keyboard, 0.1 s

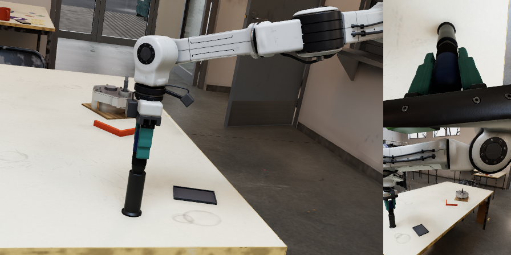R -49 396 1153, 1 100 -2, 26 -2 -97, 34. Base. Camera 553, 5 27 96, 99 -17 0

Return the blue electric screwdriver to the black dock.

> x34
